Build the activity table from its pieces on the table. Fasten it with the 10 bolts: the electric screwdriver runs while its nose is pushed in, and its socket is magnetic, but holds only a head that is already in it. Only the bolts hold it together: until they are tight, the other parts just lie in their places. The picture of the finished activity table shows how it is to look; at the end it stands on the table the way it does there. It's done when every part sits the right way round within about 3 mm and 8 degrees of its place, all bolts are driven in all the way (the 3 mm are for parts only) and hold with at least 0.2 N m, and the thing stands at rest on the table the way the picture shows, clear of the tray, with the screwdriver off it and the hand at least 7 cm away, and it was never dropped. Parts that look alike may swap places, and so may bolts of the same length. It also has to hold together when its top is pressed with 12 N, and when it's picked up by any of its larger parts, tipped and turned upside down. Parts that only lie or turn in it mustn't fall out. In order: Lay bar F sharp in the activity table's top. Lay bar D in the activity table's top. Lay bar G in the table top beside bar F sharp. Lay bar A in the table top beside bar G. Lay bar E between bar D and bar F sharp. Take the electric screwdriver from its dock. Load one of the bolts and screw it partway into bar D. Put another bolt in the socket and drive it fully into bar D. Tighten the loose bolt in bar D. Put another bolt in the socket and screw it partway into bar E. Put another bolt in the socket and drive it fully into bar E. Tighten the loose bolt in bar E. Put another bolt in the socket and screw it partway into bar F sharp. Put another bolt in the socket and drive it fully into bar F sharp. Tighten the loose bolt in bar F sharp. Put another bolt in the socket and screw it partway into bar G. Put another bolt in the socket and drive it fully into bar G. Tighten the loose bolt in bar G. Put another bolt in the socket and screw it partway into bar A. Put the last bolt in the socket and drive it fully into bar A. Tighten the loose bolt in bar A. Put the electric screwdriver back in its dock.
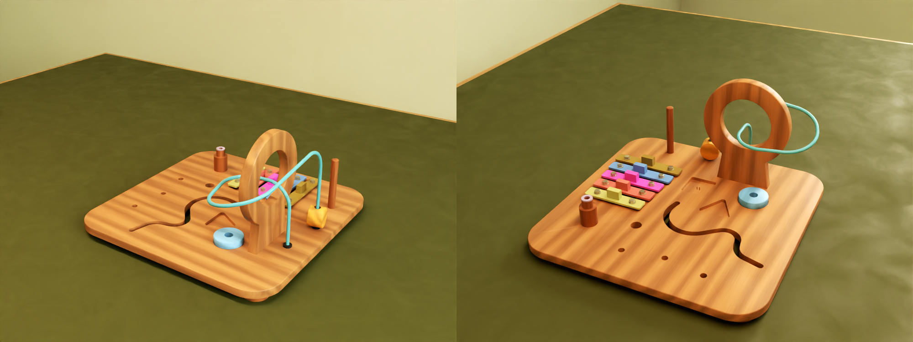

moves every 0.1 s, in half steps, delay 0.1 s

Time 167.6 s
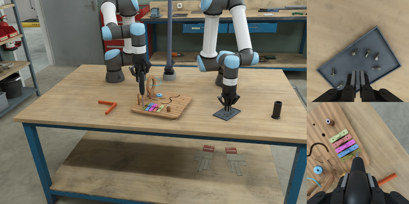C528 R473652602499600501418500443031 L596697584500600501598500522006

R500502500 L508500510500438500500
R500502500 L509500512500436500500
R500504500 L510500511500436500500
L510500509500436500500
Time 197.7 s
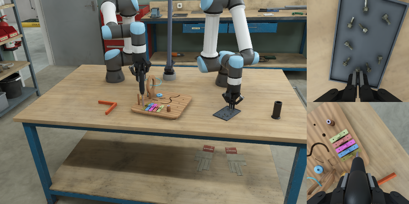C528 R474651602499600501418500443031 L605701596500600501418500557003

R500502500
R502506499
R502506499
R500504500
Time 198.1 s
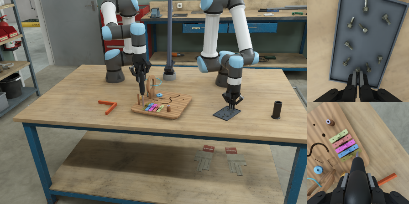C528 R474652602499600502418500443031 L605701596500600501418500557003

R500504500
hold
R500502500
hold
R500504500
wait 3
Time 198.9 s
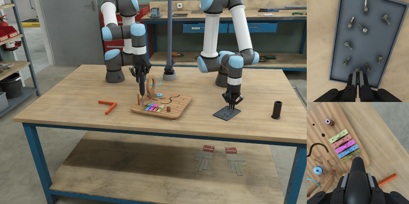C528 R474652602499600502418500443031 L605701596500600501418500557003

hold
hold
R500502500
hold
R497502499
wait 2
R498502501
hold
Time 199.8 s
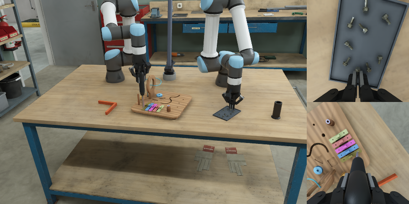C528 R473652602499600502418501443031 L605701596500600501418500557003

R500502500
hold
R502502499
hold
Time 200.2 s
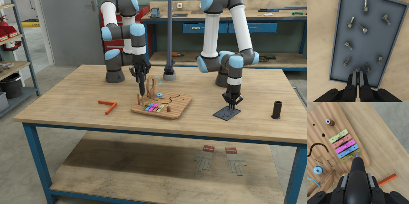C528 R474652602499600502418500443031 L605701596500600501418500557003

hold
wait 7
R501502497
hold
R499502498
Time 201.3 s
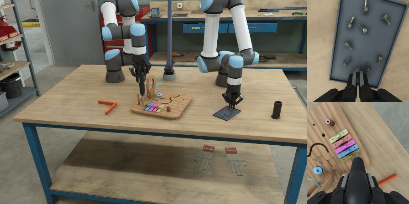C528 R474652602499600502418500443031 L605701596500600501418500557003

hold
R500502500
R501502502
hold
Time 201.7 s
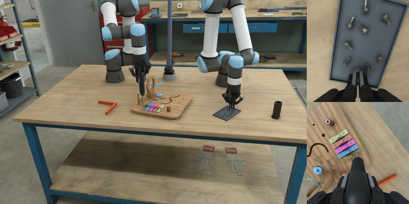C528 R474652601499600502418500443031 L605701596500600501418500557003

hold
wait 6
R498502501
hold
R498502501
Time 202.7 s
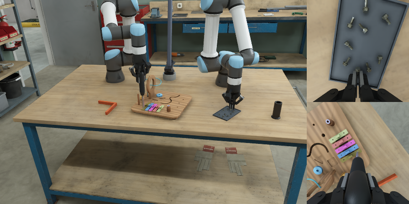C528 R473652602499600501418500443031 L605701596500600501418500557003

R499502503
hold
hold
R500502500
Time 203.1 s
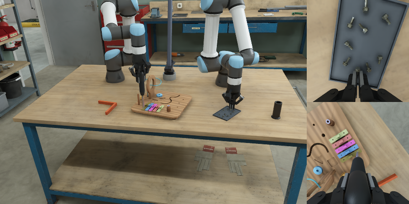C528 R473652602500600501418500443031 L605701596500600501418500557003

hold
R502502499
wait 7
R499502498
hold
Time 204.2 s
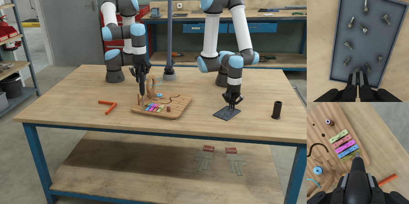C528 R474652602499600501418500443031 L605701596500600501418500557003

R501500497
hold
R501500497
hold
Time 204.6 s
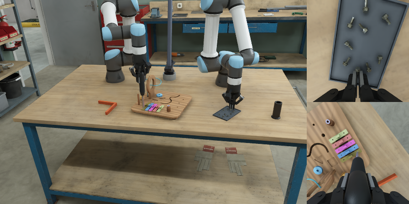C528 R474652601499600502418500443031 L605701596500600501418500557003

R499502498
R498502501
R499502503
hold
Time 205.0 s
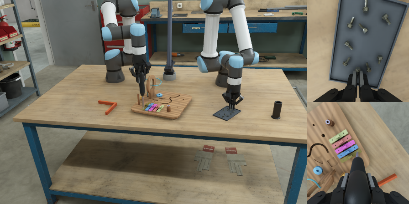C528 R474652601499600502418500443031 L605701596500600501418500557003

R501502502
hold
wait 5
R501502502
R501502504
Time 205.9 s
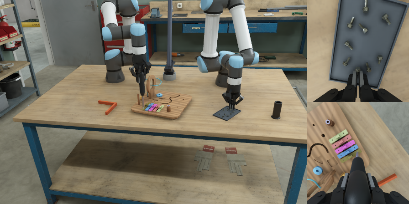C528 R474652602499600501418500443031 L605701596500600501418500557003

hold
R501502504
hold
hold
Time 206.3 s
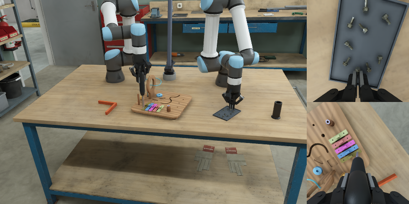C528 R474652602499600500418499443031 L605701596500600501418500557003

R500502500
R499502498
hold
R497502499
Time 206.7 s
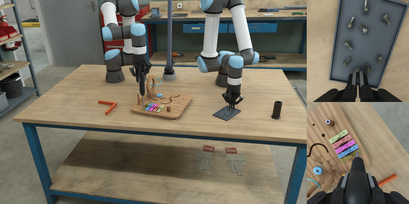C528 R474652602499600501418500443031 L605701596500600501418500557003

hold
hold
R500502500
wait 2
R500500500
R502498499
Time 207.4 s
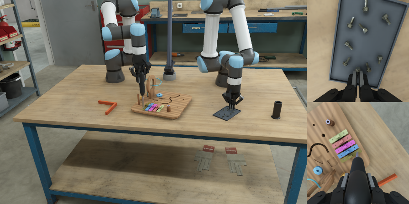C528 R474652602499600501418500443031 L605701596500600501418500557003

R502496499
hold
R499492498
R500490500
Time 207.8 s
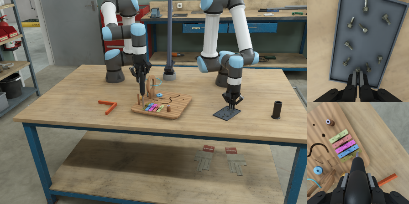C528 R474652602499600502418500443031 L605701596500600501418500557003

R500490500
R500492500
R500494500
hold
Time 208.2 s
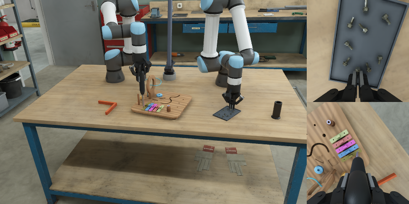C528 R474651602499600501418500443031 L605701596500600501418500557003

hold
hold
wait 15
R500500500
R500504500
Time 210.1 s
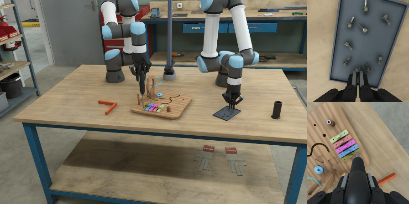C528 R474651602499600501418500443031 L605701596500600501418500557003

R498506501
R498506501
R499504498
hold
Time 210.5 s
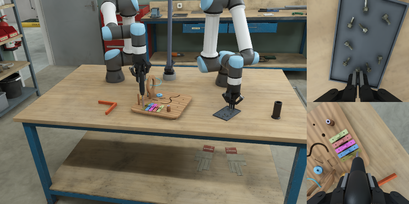C528 R474652602499600501418500443031 L605701596500600501418500557003

R500502500
hold
hold
R500504500
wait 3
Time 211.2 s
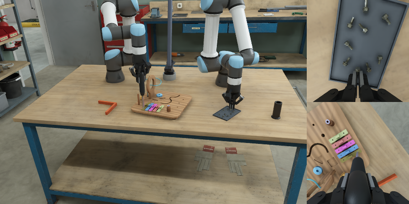C528 R474652602499600501418500443031 L605701596500600501418500557003

hold
R500502500
hold
hold
R498502501
hold
R498502501
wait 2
R500502500
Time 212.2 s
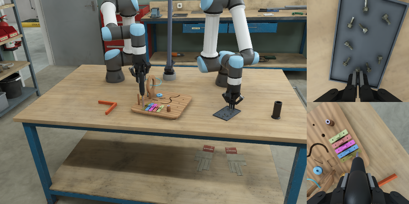C528 R473652602500600501418500443031 L605701596500600501418500557003

R502502499
hold
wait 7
R498502501
hold
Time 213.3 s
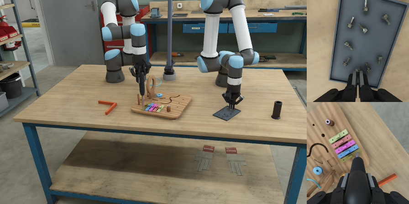C528 R474652602499600501418500443031 L605701596500600501418500557003

R497502499
R498502501
hold
hold
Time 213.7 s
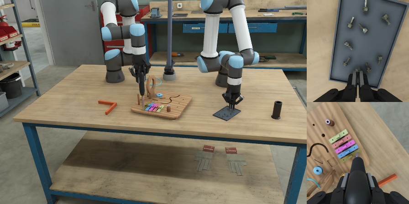C528 R473652602500600501418501443031 L605701596500600501418500557003

R500502500
R502502499
hold
hold
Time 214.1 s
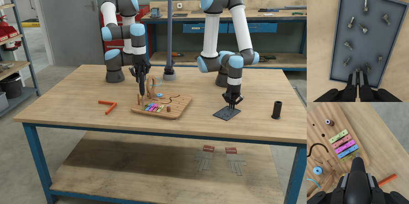C528 R474652602499600501418500443031 L605701596500600501418500557003

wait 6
R502502499
hold
R504502499
hold
hold
